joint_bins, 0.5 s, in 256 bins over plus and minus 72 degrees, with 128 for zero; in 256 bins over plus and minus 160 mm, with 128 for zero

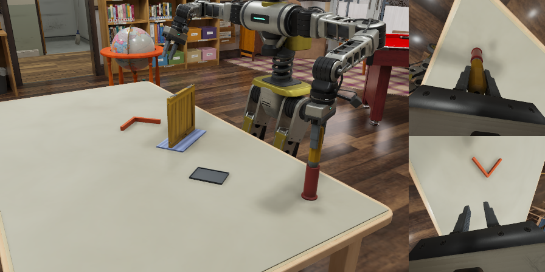R joints 96 87 -95 134 -107 74 -50, 385 -317 272, 43 1 -90, 89 18 42, 30. L joints 85 86 -97 72 94 -78 99, 362 602 180, 0 -1 -100, 92 38 0, 30. Torso joints 458. Base. Camera 1139 1286 613, -47 -79 -39, -86 51 0

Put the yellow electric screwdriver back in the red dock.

128 128 128 128 128 128 128 72 128 128 128 127 129 128 127 125 128 128 128 128
